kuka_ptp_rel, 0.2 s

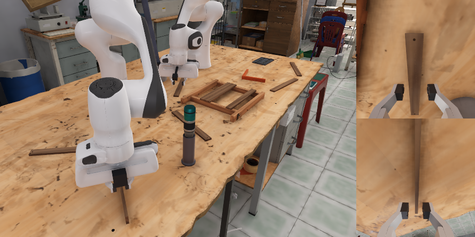R joints -30 34 -11 115 11 33 -193, 516 -757 66, 0 -1 -100, 58 82 0, 22. L joints 36 23 30 146 -39 18 -141, 186 -55 45, 0 0 -100, -89 -45 0, 38. Camera 935 -1072 560, -51 70 -50, 80 59 0

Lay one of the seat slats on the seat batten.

L: PTP_REL {A1 2.73, A2 2.79, A3 -3.58, A4 -1.25, A5 -3.89, A6 -1.56, A7 2.73}
